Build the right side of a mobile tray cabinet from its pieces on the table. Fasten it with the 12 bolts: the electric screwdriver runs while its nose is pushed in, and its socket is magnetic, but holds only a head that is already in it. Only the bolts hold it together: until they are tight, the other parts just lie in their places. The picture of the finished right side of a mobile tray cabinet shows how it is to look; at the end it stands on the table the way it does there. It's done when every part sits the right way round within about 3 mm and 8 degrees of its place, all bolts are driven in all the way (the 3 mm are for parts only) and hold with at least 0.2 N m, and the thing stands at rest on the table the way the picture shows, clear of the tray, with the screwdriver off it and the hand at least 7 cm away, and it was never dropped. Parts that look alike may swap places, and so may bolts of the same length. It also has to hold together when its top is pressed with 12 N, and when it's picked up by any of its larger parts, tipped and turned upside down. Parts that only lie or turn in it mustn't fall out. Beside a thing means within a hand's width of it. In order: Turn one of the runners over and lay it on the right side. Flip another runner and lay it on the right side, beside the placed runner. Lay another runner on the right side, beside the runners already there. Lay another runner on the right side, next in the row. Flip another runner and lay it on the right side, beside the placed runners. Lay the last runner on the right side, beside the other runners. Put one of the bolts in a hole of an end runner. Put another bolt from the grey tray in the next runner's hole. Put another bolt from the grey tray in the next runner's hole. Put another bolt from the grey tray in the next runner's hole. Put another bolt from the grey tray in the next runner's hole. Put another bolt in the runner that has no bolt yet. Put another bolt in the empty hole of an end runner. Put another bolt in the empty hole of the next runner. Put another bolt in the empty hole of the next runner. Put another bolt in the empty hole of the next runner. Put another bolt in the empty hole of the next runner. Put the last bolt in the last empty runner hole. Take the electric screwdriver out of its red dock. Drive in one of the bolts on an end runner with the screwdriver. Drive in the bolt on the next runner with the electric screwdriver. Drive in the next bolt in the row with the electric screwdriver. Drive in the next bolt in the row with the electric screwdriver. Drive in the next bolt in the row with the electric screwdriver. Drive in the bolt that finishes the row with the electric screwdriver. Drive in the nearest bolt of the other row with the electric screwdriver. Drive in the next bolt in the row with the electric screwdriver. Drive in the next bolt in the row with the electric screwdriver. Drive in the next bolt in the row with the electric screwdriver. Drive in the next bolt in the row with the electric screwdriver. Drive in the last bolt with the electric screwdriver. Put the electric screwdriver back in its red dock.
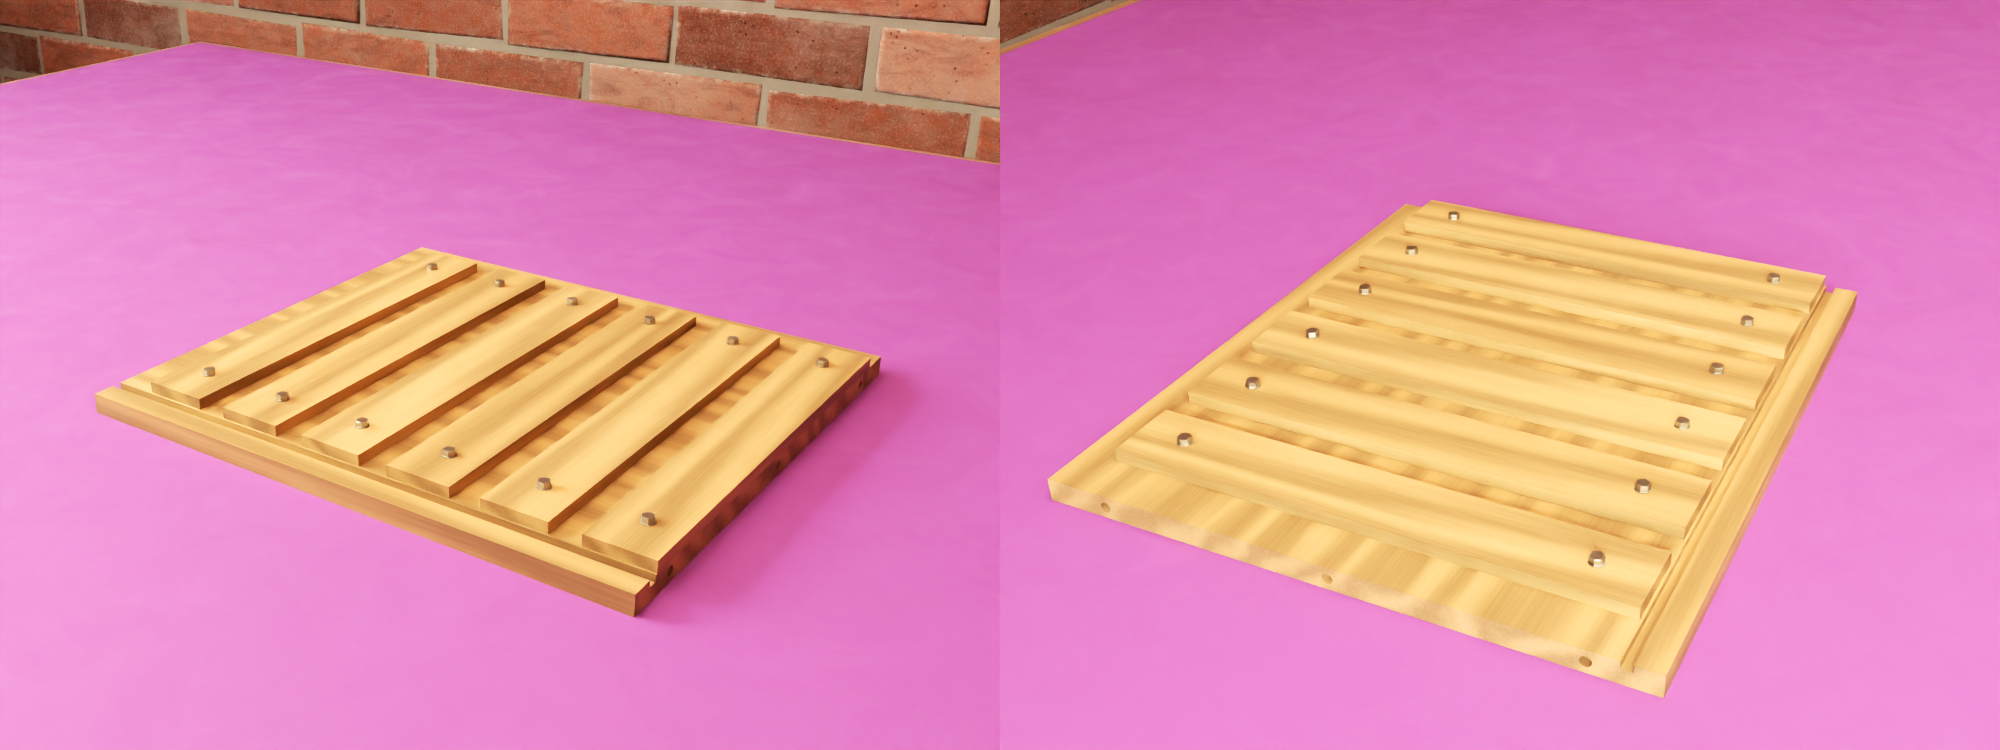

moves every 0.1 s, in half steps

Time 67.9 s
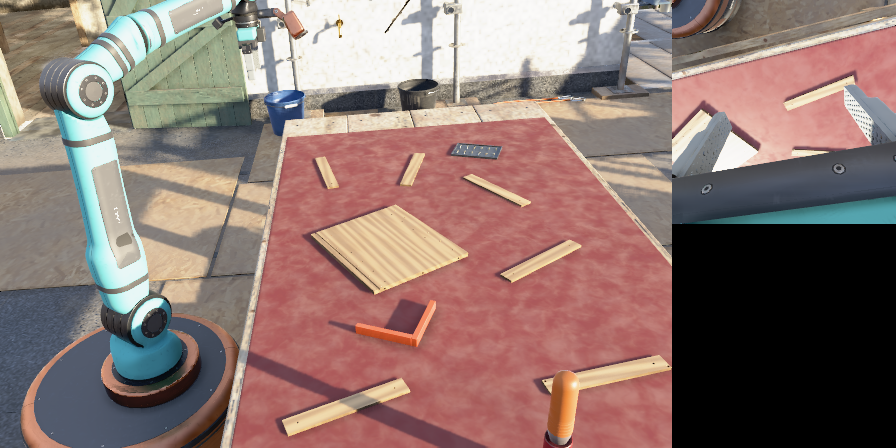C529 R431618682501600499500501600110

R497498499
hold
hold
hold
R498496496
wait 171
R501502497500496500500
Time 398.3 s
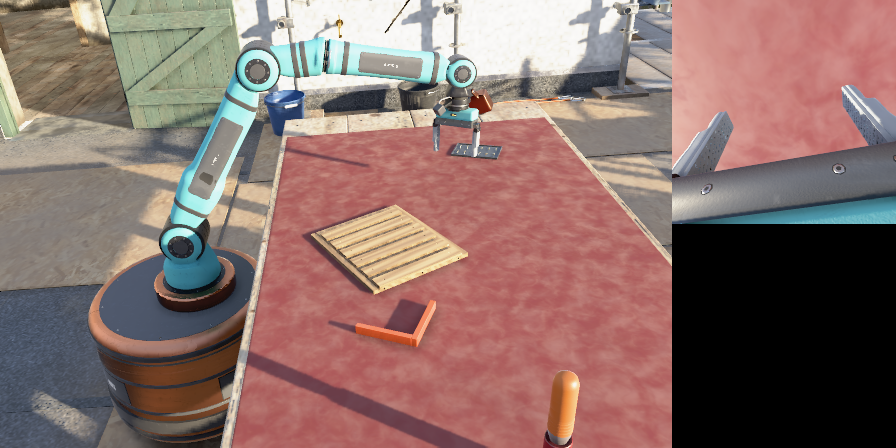C529 R570684667494599490416501555107

R565494642498484501500
R565494642498484501500
R564496643498484501500
R562498643498484501500
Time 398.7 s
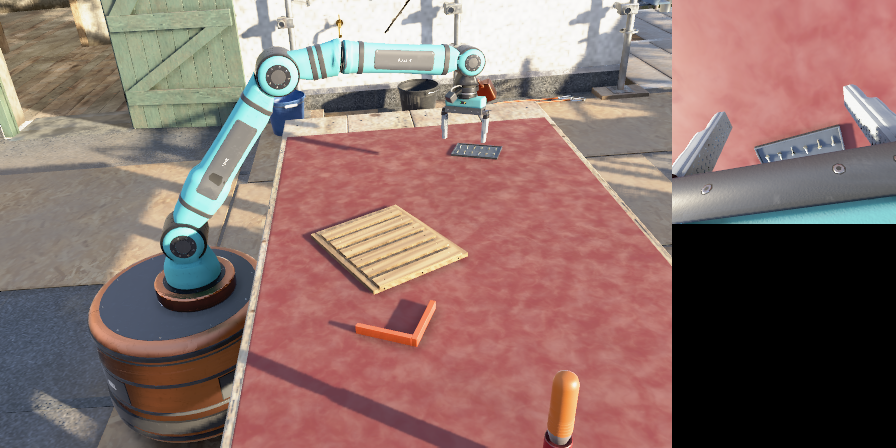C529 R582683692494599488412501547110

R558498636498486501500
R554498623498486501500
R544498594500490500500
R530498565500492500500
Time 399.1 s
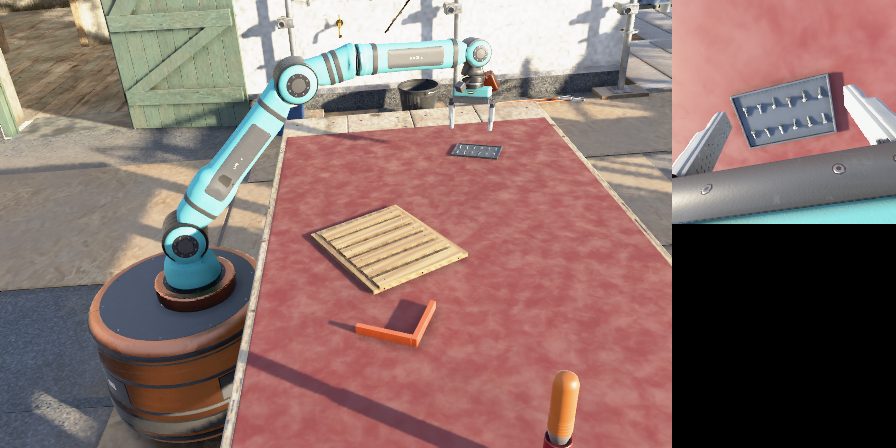C529 R591683712495599486408501540110

R518498536
R509498518
hold
hold
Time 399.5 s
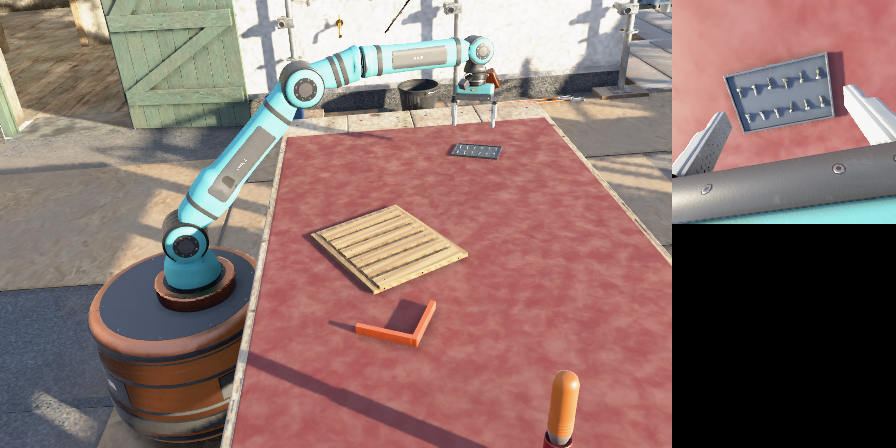C529 R593684717495599486408501538110

hold
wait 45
R499498498500500500487
R502504504504500498500
R509514509511500495460
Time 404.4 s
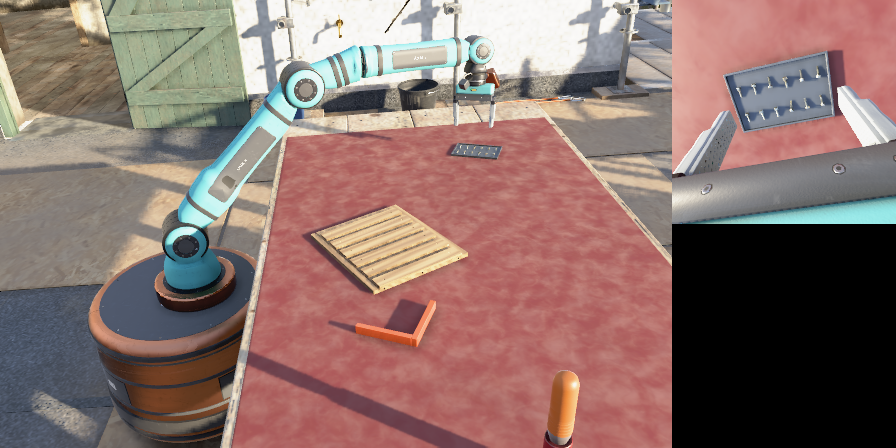C529 R593684717495599486408501538097

R520532519522500491465
R531550527531500487460
R541562533539502483465
R545566536540502482476
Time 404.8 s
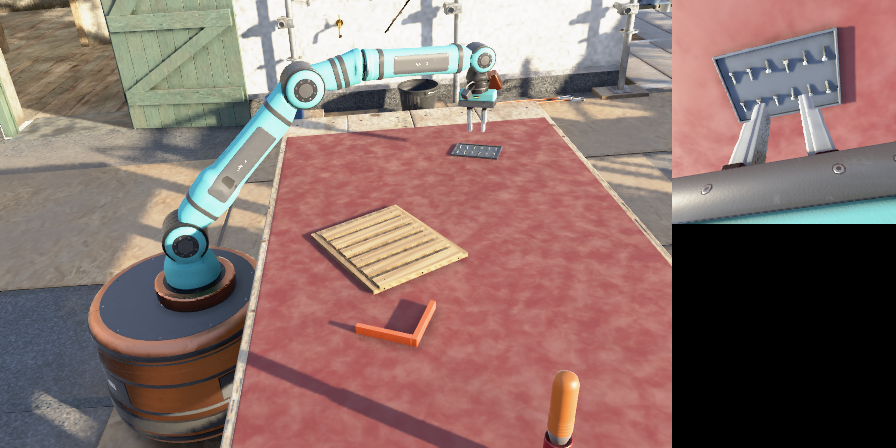C529 R597691721500600499408501538026

R537554531537502484500
R525540523527500487500
R513522513518500491500
R505510506
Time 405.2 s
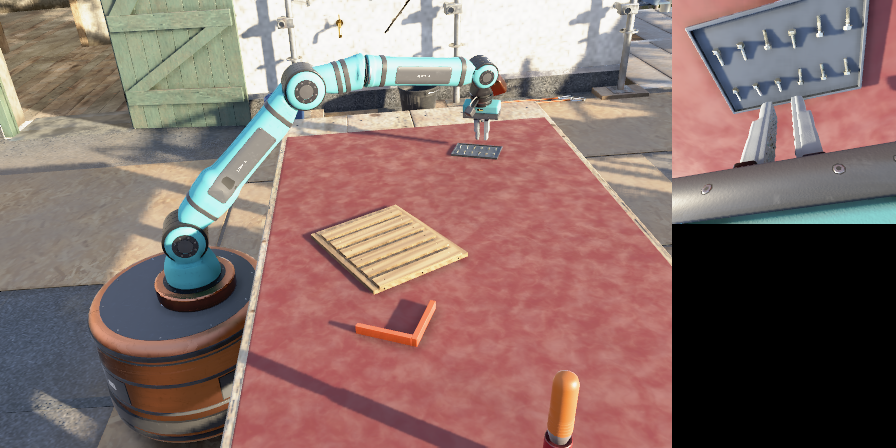C529 R602698726507598516408501539016

hold
R500500500502500499503
hold
R499496498502500499495
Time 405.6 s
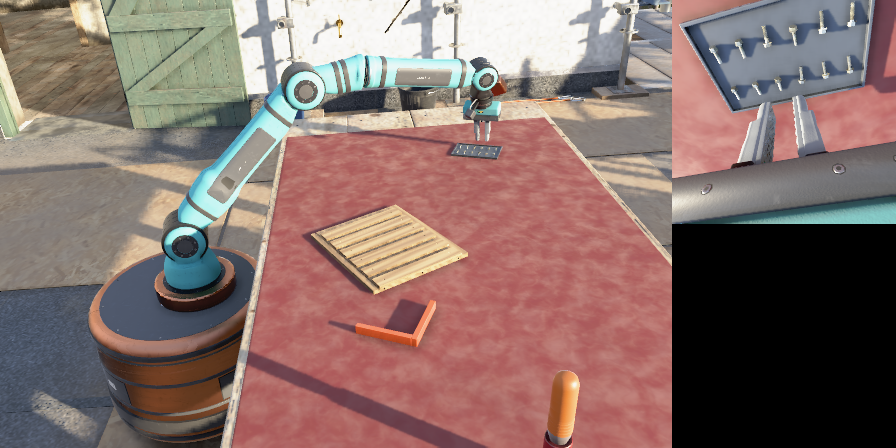C529 R603699726508598518408501539019

hold
hold
hold
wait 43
R496498497504500498500
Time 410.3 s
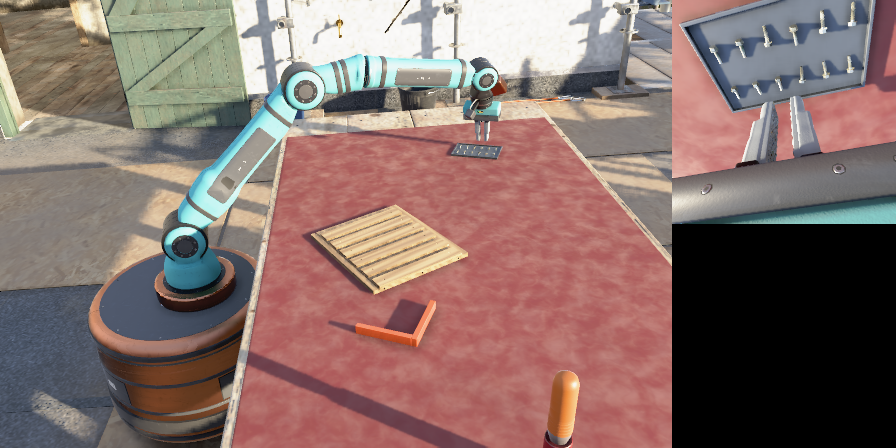C529 R603699726509598518408501539014

R496500496511500495503
R496502493522500489500
R496502491533498486494
R497504490542498481500
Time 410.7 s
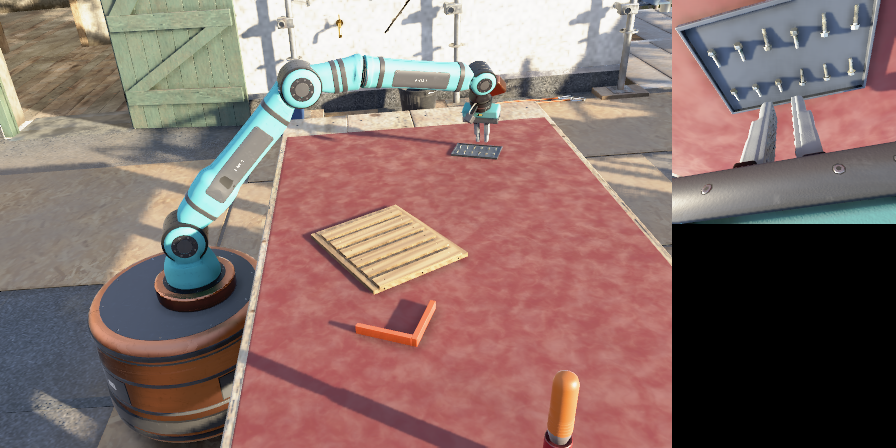C529 R603700725512596527408501539011

R497506490548498479500
R497504490549500478500
R496504493551500477500
R498506492550502480500
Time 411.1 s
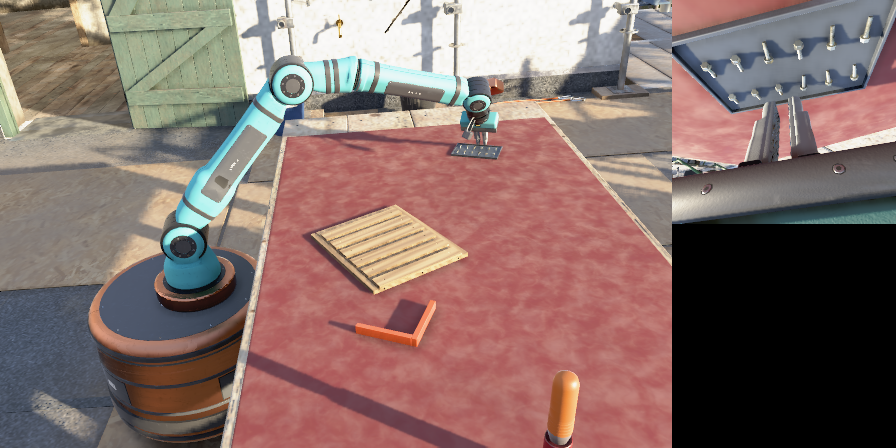C529 R602701724521584550407501538011

R496506493550502480500
R498508492543500483500
R497510495535500485500
R498508496522500489500
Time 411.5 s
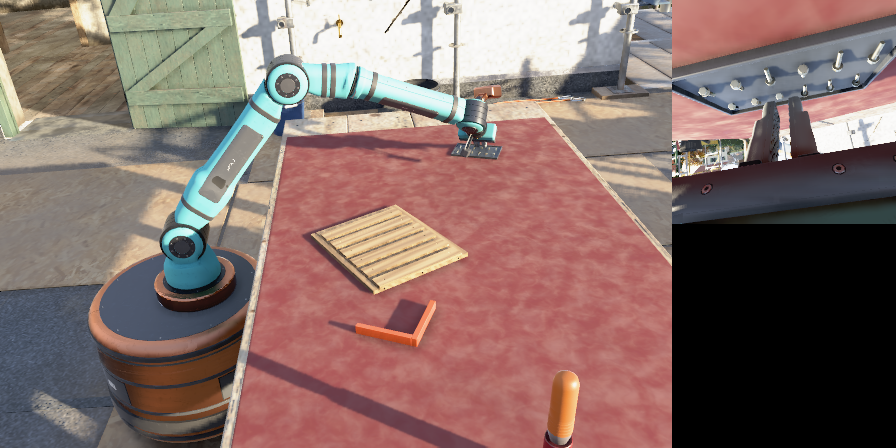C529 R602703724529567569408500538011

R497508499
R496506502
R496506502
hold
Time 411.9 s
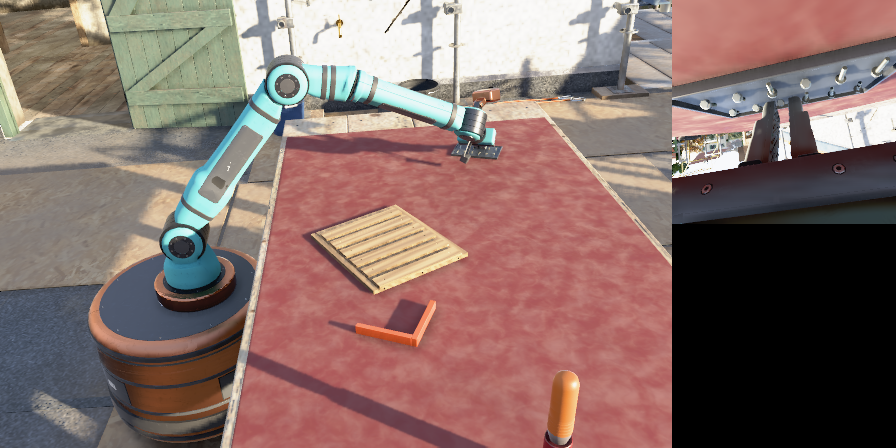C529 R602704724530563572408501538011

R498506501
hold
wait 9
R497502499
R496500497498500501489
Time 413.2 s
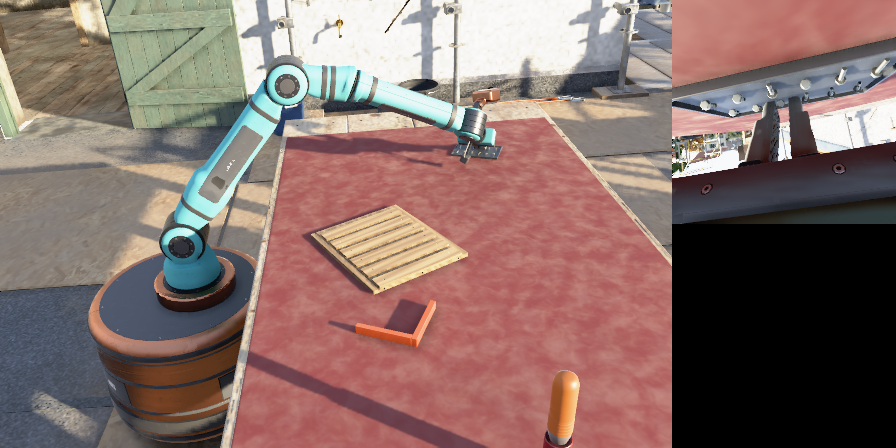C529 R602704723530562572408501538011

R496498497
hold
hold
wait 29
R496490496
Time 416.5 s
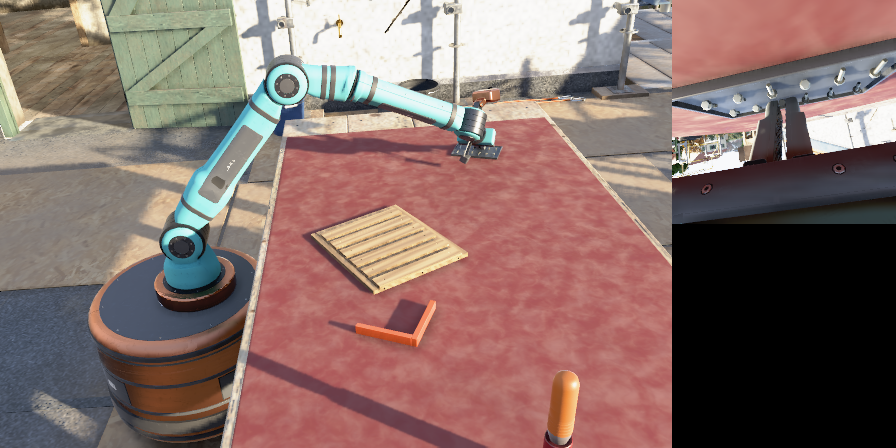C529 R601704723530563572408501538006

R491478487498500501500
R480466463496500502500
R467456438493502504500
R456458410489502505500
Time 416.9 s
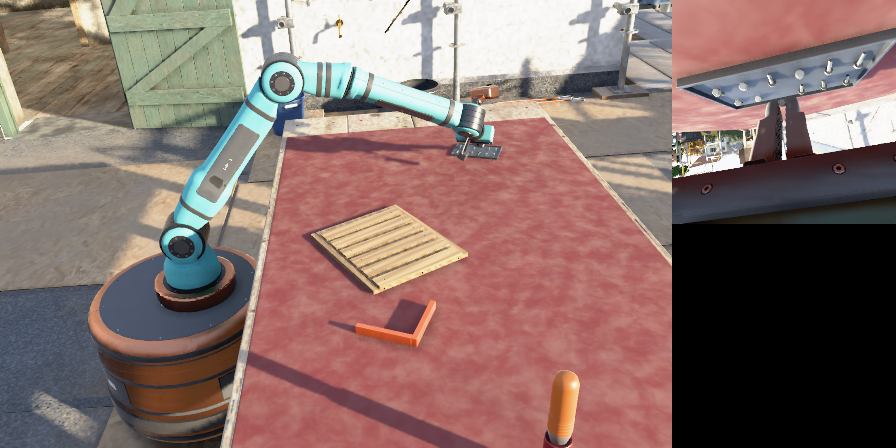C529 R598700717530565570408500539006

R446466391487502506500
R439472376483502506500
R434476365481502507500
R429478361481502507500
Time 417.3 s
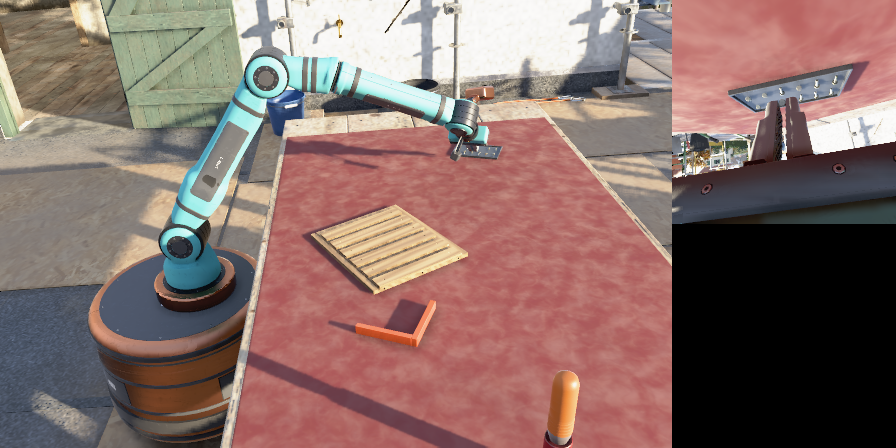C529 R590696698529571564408501540006

R427482356482504509500
R425486356482504509500
R426486354480504510500
R428490357480502510500
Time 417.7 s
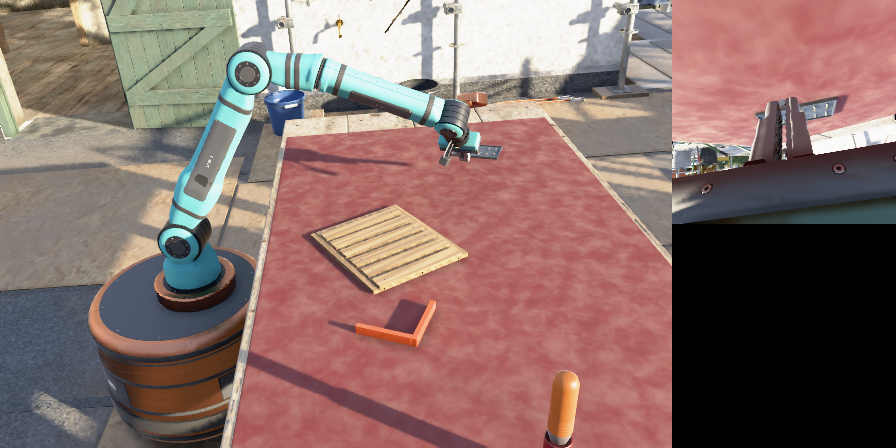C529 R579694676527578557409501542006

R429494361480502510500
R427500366482502509500
R427500369482502509500
R428498368482502509500
